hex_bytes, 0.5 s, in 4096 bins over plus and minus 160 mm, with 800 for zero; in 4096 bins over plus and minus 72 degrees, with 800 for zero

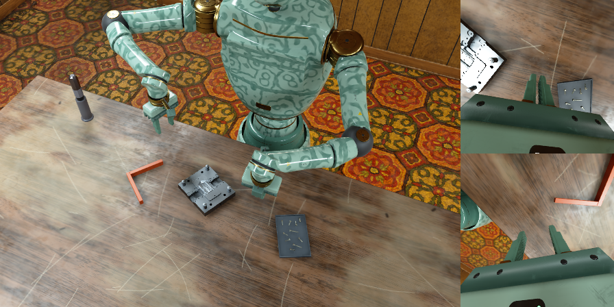R -246 1156 1074, 0 100 0, -70 0 -71, 47. L 73 1203 819, -1 98 20, 93 8 -35, 7. Base. Camera 1279, -1 77 63, 100 2 0

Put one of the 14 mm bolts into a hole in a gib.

8008008008008008009367DDD277F58228AF61BEC9800800800
